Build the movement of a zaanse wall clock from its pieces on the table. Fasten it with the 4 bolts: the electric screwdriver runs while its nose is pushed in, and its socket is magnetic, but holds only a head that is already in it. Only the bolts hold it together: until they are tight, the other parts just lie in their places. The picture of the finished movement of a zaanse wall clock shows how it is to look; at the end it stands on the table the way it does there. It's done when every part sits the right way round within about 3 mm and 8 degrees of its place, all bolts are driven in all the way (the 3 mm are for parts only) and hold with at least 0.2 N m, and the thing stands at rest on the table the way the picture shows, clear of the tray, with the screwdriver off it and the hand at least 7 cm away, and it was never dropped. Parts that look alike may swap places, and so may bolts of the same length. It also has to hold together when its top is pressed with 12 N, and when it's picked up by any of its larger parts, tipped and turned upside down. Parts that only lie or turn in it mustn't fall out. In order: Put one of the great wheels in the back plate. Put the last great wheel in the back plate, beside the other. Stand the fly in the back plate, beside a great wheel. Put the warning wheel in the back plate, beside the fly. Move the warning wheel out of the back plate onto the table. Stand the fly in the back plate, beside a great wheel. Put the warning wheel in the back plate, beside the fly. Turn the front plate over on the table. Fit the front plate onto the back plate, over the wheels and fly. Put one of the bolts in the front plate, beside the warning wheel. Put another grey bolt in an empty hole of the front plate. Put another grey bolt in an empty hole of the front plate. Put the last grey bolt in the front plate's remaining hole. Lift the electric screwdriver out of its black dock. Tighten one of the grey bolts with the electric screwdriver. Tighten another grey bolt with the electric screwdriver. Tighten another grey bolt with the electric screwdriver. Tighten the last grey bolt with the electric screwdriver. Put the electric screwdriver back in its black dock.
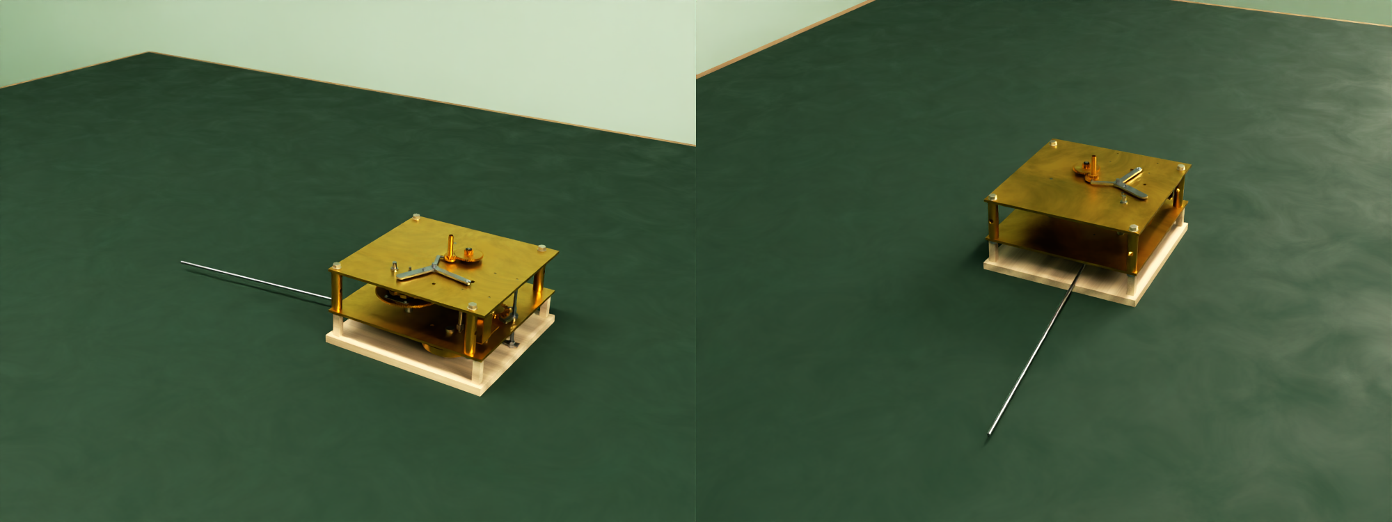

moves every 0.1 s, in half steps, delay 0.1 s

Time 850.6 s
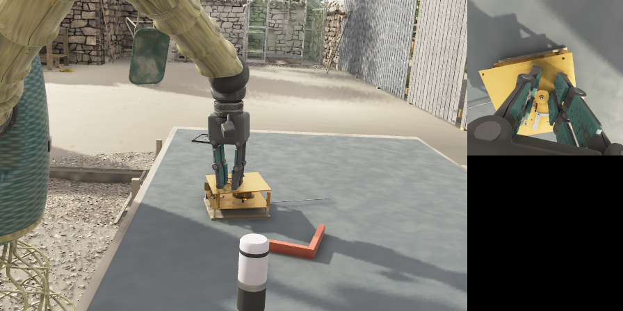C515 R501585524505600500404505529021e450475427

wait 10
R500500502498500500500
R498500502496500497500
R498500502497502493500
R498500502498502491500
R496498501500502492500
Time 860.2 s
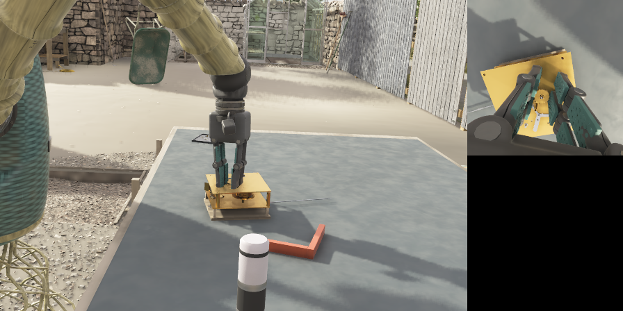C515 R501584524504600494405506532021e451472432

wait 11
R500502502495500495500
R497500504494500489500
R497498504496500487500
R498498502498500489500
R498500500500500490500
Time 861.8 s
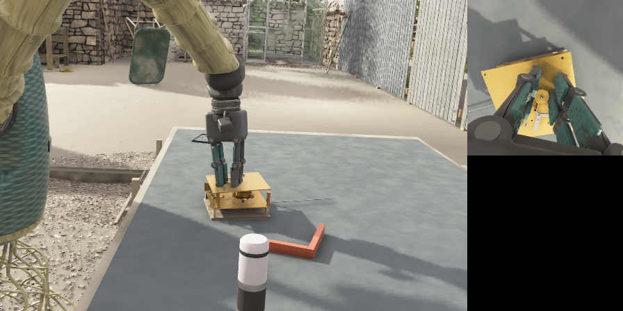C515 R501584524510599492406512531021e449469434

R498500500500500490500e494498499
hold
hold
hold
hold
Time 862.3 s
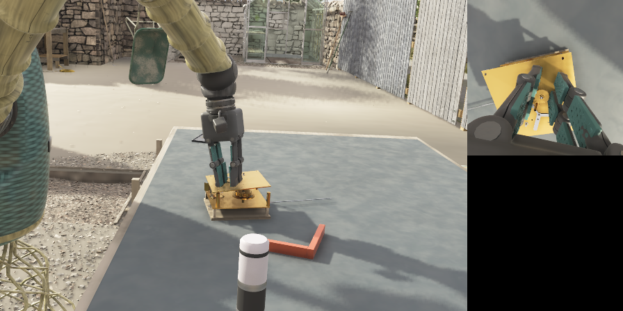C515 R501584524515599493406516531021e448468433

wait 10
R500502500501500496500
R500500498507500493500
R500500498510500492500
hold
R500498502500498498500
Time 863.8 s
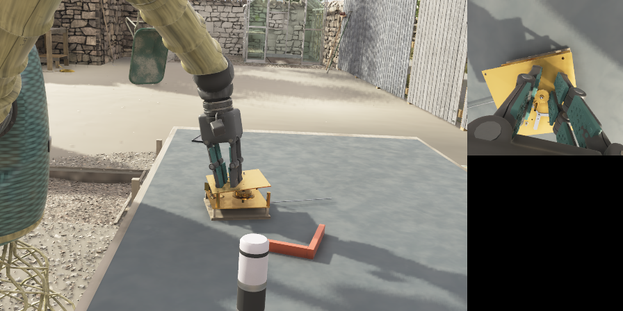C515 R501584524518598498407518533021e446470429

R502498502500494498500
R502498502500492498500
hold
hold
R500500502494500497500
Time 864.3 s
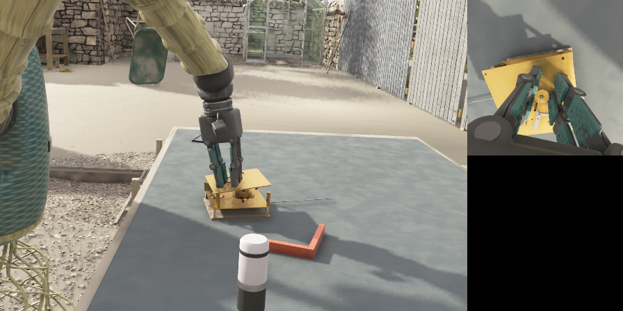C515 R501584524519598499406518528021e446471428

R500500502493500497500
hold
hold
hold
hold
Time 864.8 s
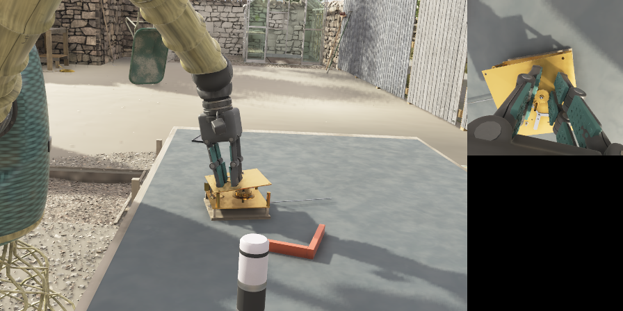C515 R501583524519598496406519528021e446469430

hold
hold
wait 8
R500502500502500498500
R500502500507498497500
hold
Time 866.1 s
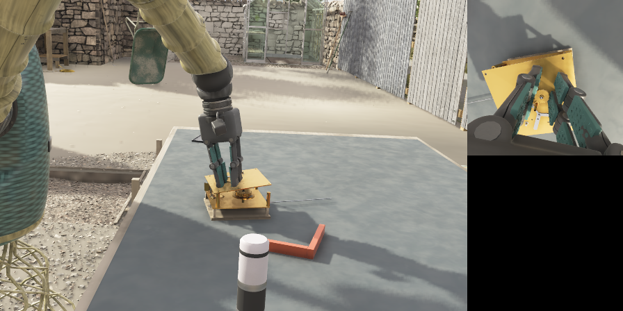C515 R501584524519598498406519528021e446469429

hold
hold
hold
hold
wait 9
R500500500500500498500
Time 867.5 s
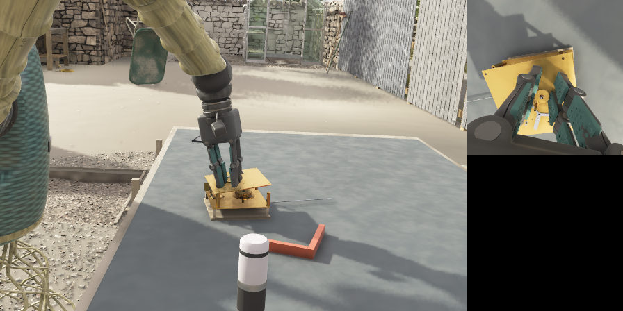C515 R501584524520598500406519528021e446470428

R500500500502500498500
hold
hold
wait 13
R500500500498500498500
R498502500
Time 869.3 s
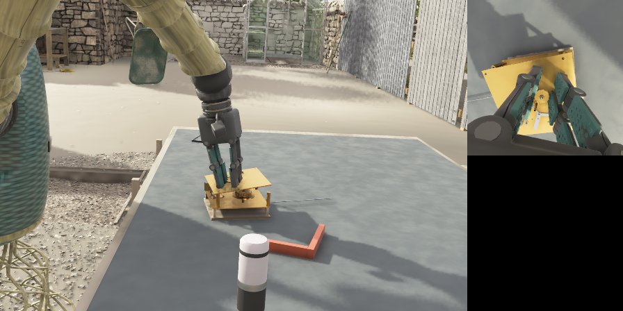C515 R501584524520598501406519528021e445471427

hold
hold
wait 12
R500500500500500500500
R502498498504500501500
R502498498506500499500
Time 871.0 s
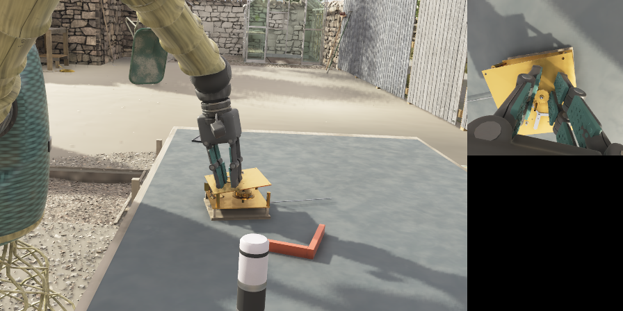C515 R501584524520598501406519528021e445471427

hold
hold
hold
hold
hold
R500500500496502497500
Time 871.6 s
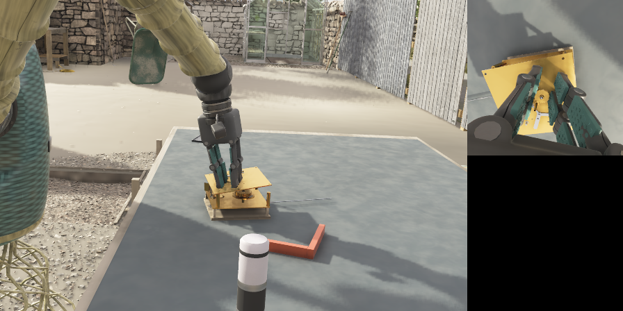C515 R501584524520598503406518529021e445472425

R500502502494502497500
R500504502494500497500e507494516
hold
hold
hold
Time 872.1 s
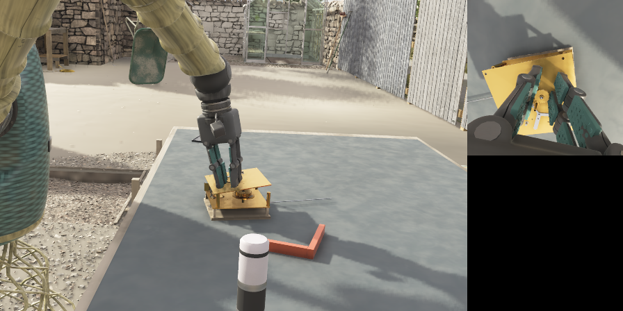C515 R501584524520598500406519529021e445471427

hold
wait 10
R502500500502500498500
R502498500504500499500
R500496500504500499500
hold
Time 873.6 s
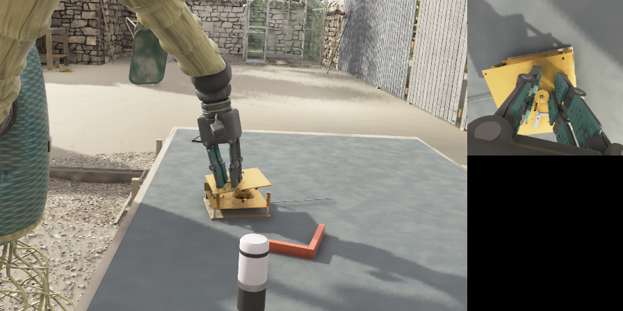C515 R501584524520598502406519529021e445472425

R502498502502496500500
R502498502500494500500
R502498502500496498500
R500498500500498498500
R500500500496500497500
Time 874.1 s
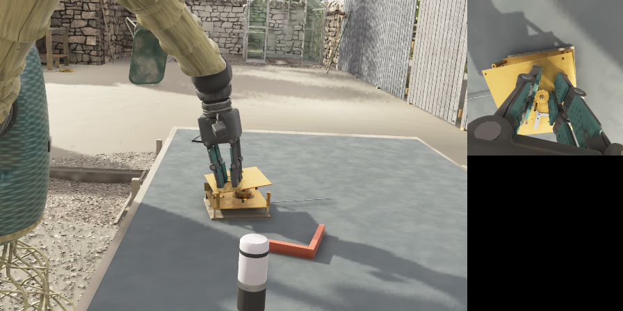C515 R501584524520598503405519526021e445472425

R500502502494500497500
hold
R500502500498500500500
hold
hold
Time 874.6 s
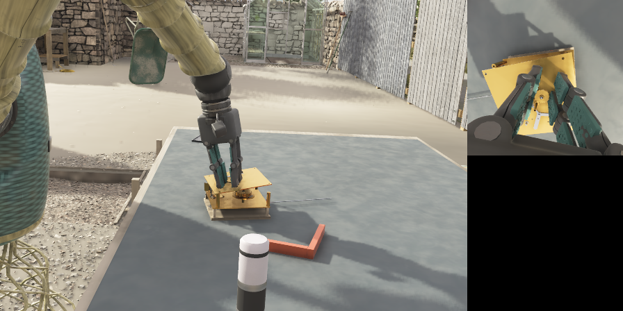C515 R501584524520598501405520526021e446471427

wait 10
R500500500500500498500
R500498500504500499500
R502496500506500499500
hold
hold
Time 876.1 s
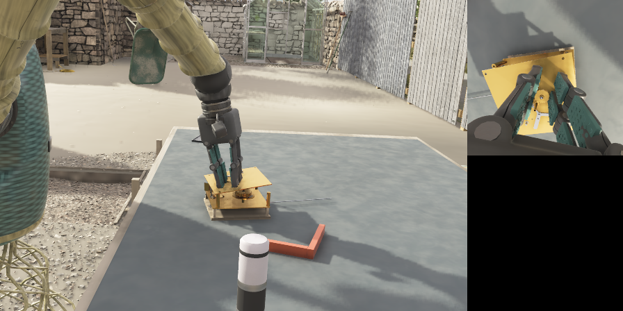C515 R501584524520598503405519526021e445472425

R500498500500502500500
R500498500500504500500
hold
R500500502498500498500
R500502502496500497500
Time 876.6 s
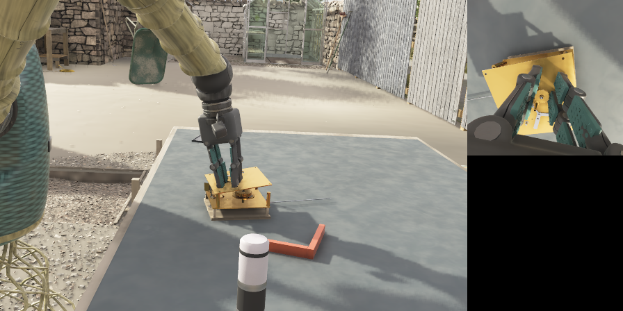C515 R501584524520598503406518528021e445472425

R500504502494500497500
hold
hold
hold
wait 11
R500500500502500498500
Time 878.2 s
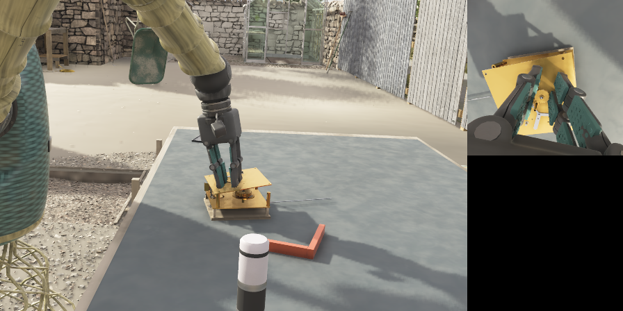C515 R501584524521598500406520527021e445470427

R500498500506500499500e497516483
hold
hold
R502498502502498500500
R502498502502494500500
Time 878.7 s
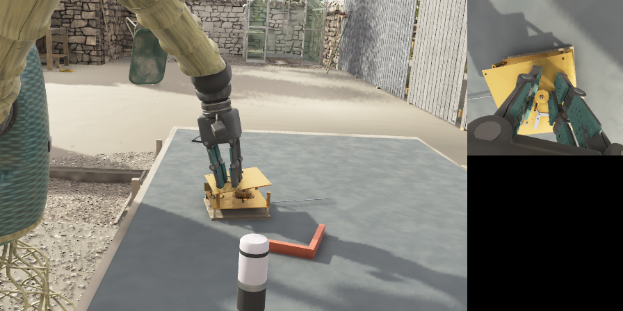C515 R501584524520598502406519527021e445472425

hold
R500498502500498498500
R500500502496500497500
R500502502494500497500
R500502502
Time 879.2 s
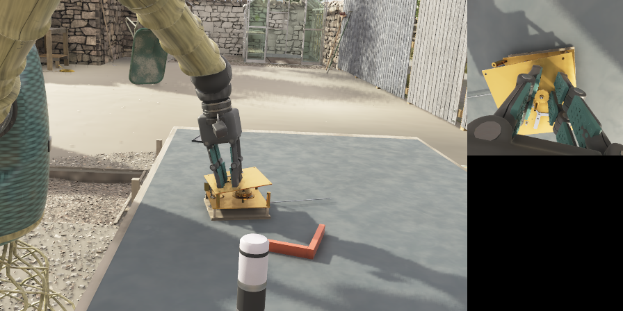C515 R501584524521598501405520525021e445472426

R500502500498500498500
R500502500
hold
hold
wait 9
R500502500498504498500
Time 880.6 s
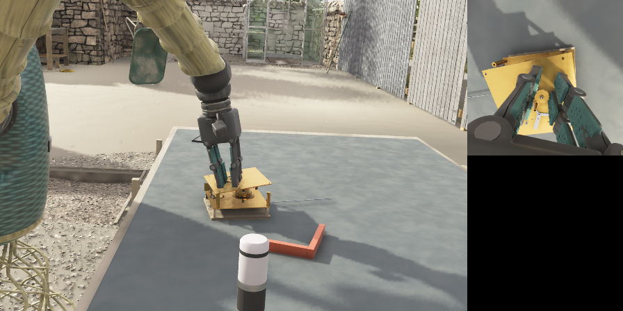C515 R501584524521598501405520524021e446471427

R498502498500512500500
R498504498500514498500
R498502500498506498500
R500502502498500498500
R500502502498498500500
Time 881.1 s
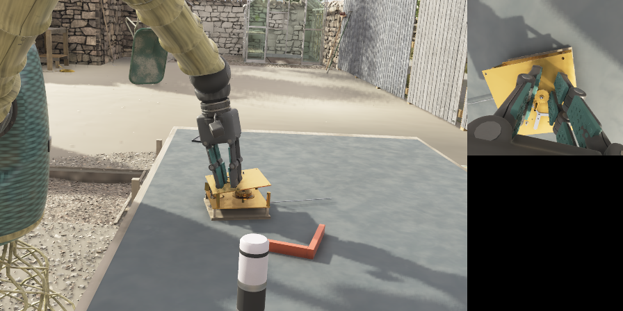C515 R501584524521598499407520531021e445470428

R500502502500496498500e504506499
hold
R500502502500498498500
hold
hold
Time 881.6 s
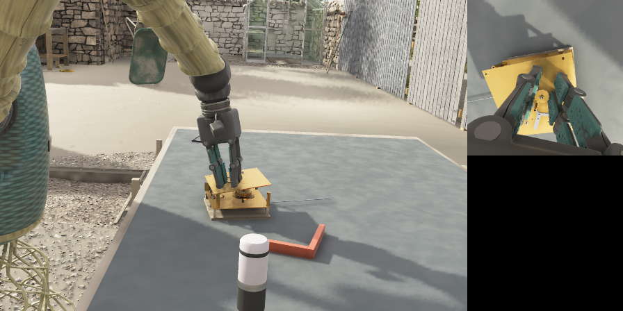C515 R501584524521598500406520528021e446470427

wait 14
R500498502
R500494502
R500490502
R500486502
R500488500500500500500
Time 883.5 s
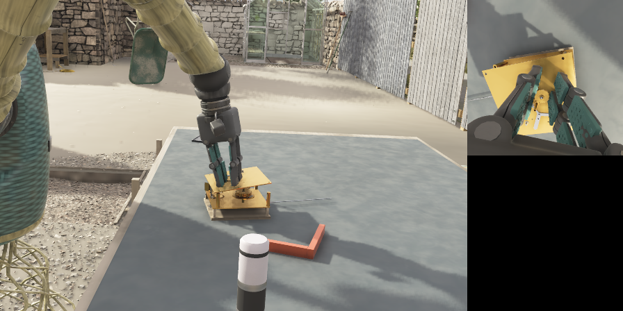C515 R501583524521598500406521528021e445470427

R500490500
hold
hold
hold
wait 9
R499498506
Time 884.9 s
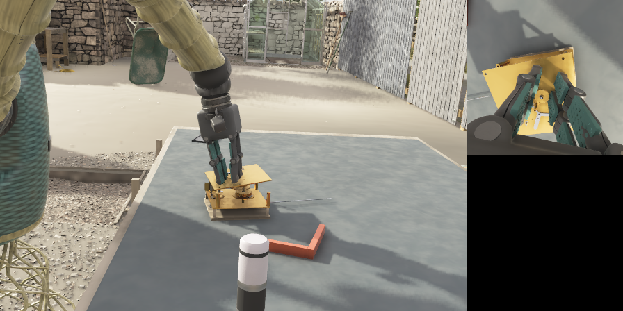C515 R501581524521598500406520528021e444469427

R498496512500500500500
R494494521500500502500e509496518
R492492533499500504500
R490492541499502506500
R488490551501502506500e522486545
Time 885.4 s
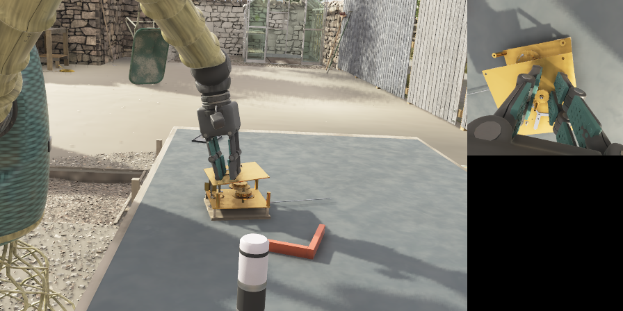C515 R500581530519598499406518528021e447468432

R488490553501502506500
R490488553499502506500
R487490555499502506500e521490549
R487490555501502506500
R491490547501502506500
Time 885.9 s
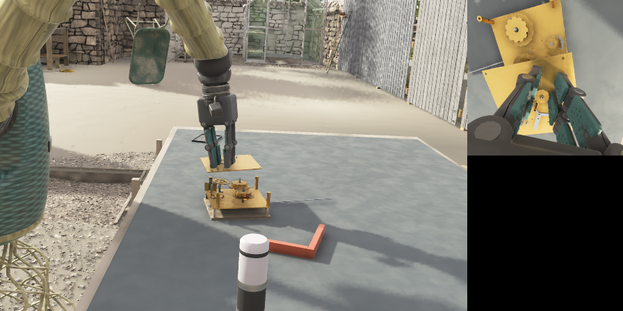C515 R496578545512599497405513530021e453463446

R492490541
R492492531500500502500
R494494521500500502500
hold
R497498504
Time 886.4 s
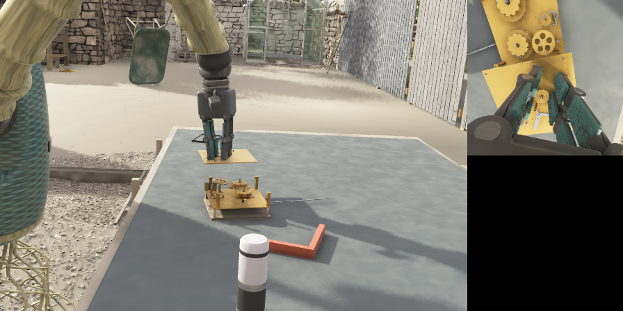C515 R495577553509600496405510530021e456461456

R498498502502502500500
hold
hold
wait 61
R500496500
R500492500
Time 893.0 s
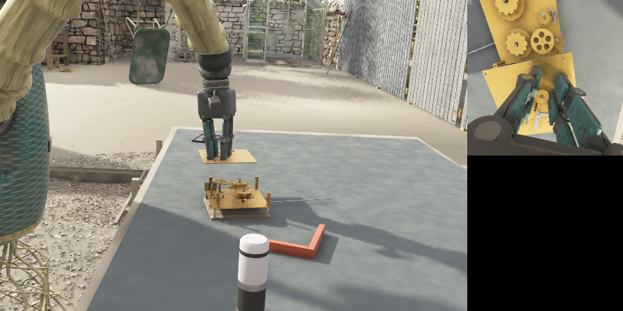C515 R494577553509600497405509531021e456461456

R500486500e497502493
R500478502
R500474502
R500472502
R498474500
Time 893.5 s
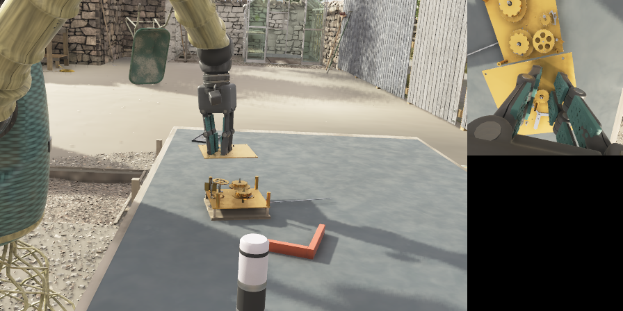C515 R494573553509600497405509531021e454460454

R498482500
hold
hold
hold
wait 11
R499500504
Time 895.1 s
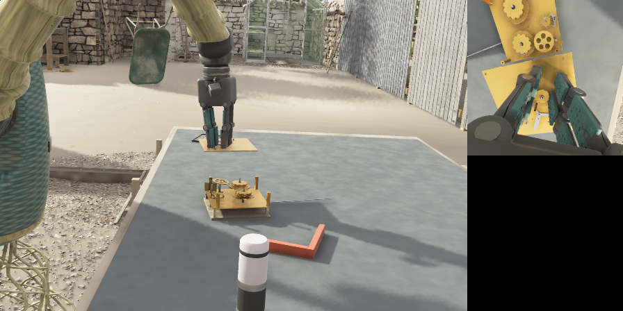C515 R494569553509600497405509531021e453459454

R494506509
R486514520e513502519
R479526535
R473538546
R465546554
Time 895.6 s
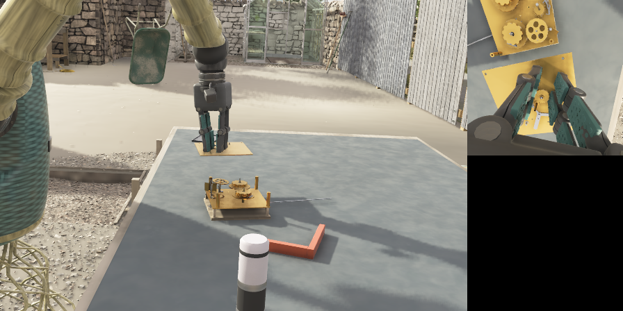C515 R491574559509600496406509531021e455459459

R460548558e525500572
R463550554
R469552547
R475550536
R483546523e520514543
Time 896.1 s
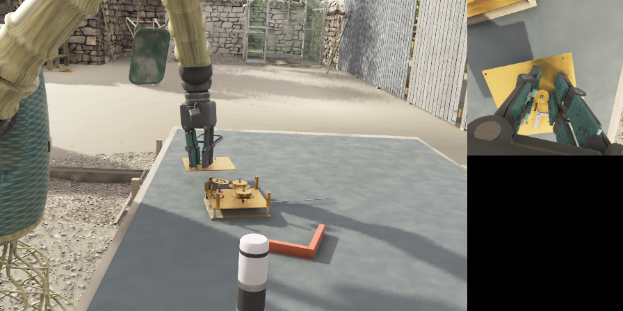C515 R482589573509600496406510531021e462458479

R492538511
R495528503
R498518500
R500510500
R500504498
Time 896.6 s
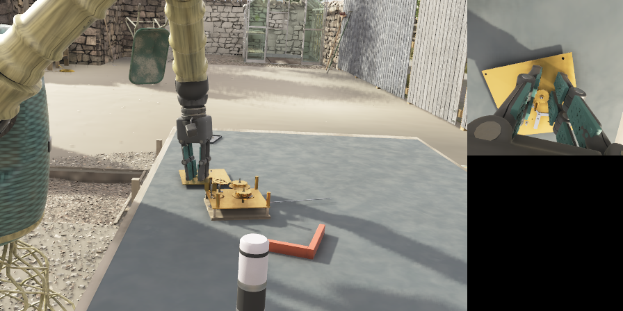C515 R480598575509600497405509531021e466461488

hold
hold
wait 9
R500500500
hold
R498500502
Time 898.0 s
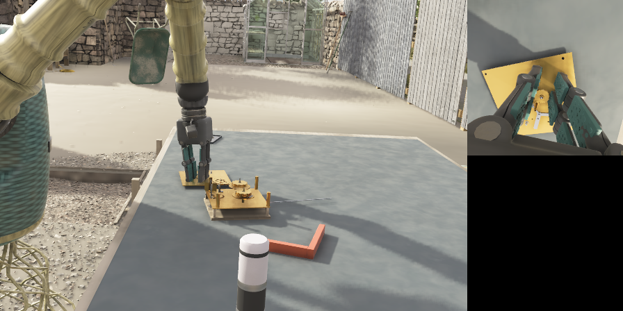C515 R480599575509600497405509531021e466461488

R498500502
R500500500
R500502500
hold
R500500500
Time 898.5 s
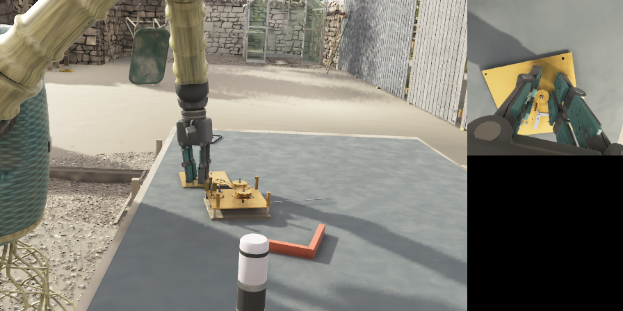C515 R480599575509600497405509531021e466461488

R500500500
hold
R500498500
hold
hold
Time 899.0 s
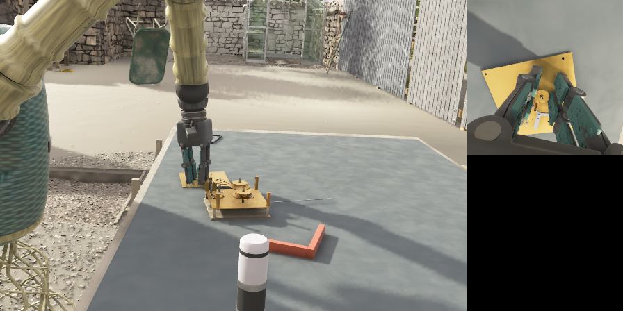C515 R480600575508600497405509531021e466461488

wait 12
R498500502
hold
hold
hold
hold
hold
hold
hold
hold
hold
hold
hold
R500502500498498500515
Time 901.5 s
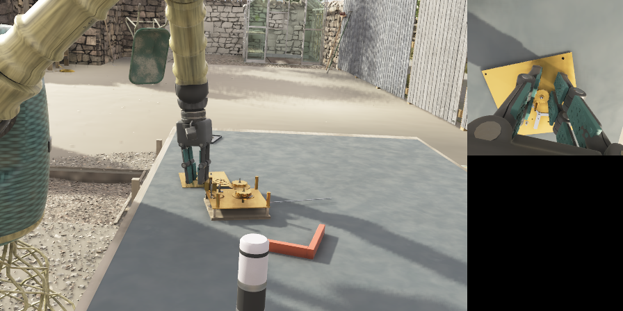C515 R480600575509600497406509532021e466461488

R500502500498498500510
hold
hold
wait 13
R500500500
R500496500
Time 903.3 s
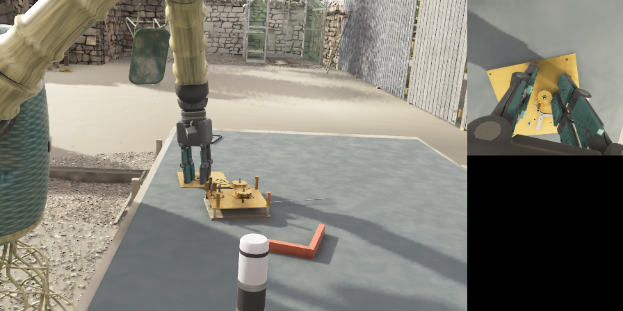C515 R480600575509600497405509531031e466461489

R500486500
R500472500500500500500
R498460500
R500454500
R500458500e486490475
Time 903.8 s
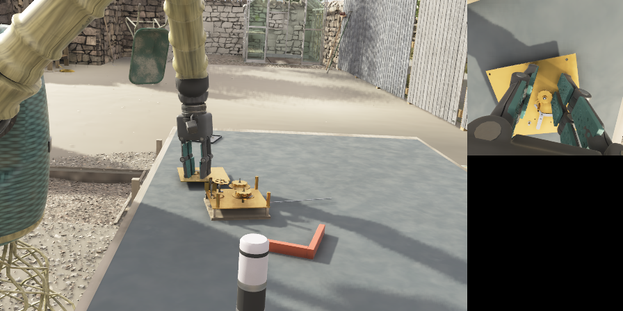C515 R480595575508600496405509531032e464459486

R500468500
R500484500
R500494500
hold
hold
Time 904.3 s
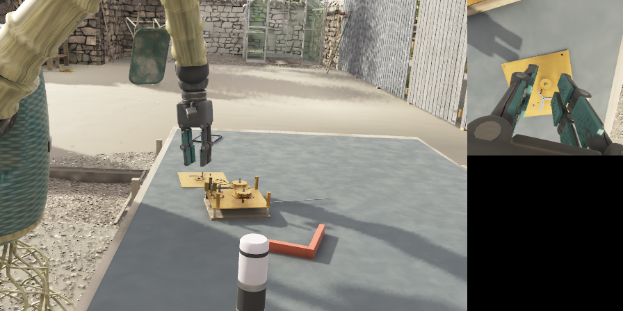C515 R480587575509600496405509531031e461457482

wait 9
R500494502
R500486502
R500476500
R500472500
R500474500
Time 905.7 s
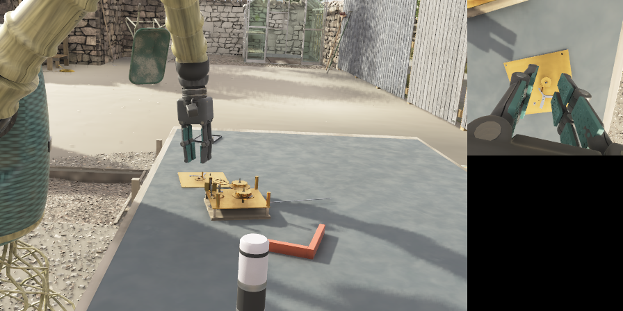C515 R480584575509600496405509531031e460456480

R500478502
R500486502
hold
hold
hold
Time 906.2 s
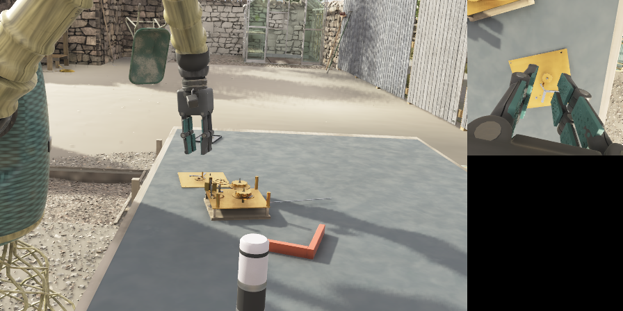C515 R480580575509600496405509531031e458455479

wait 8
R500498500e503504494
R500496500
R500494500
R498494502
R498494502
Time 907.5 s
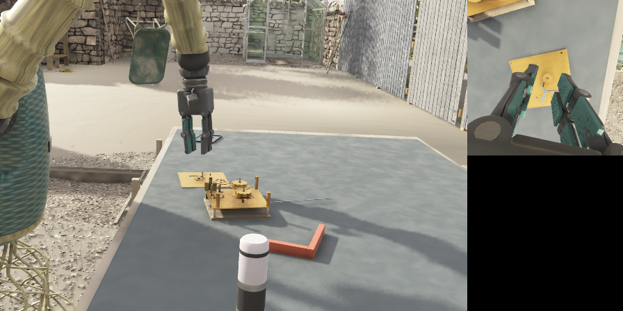C515 R480579575509600496405509531031e458455478

R500494500
hold
R500498500
hold
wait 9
B500500496
